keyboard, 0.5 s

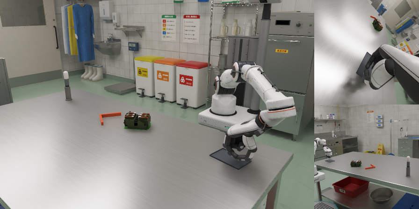R 328 565 951, 6 100 6, -68 -1 73, 0, tips 24 54 155, 26 78 157, 9 62 101, -14 57 90, -30 56 81. Base. Camera 598, 0 33 95, 100 1 0

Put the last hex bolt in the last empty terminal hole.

> a9 r19 w11 e2 ring 0 0 -1
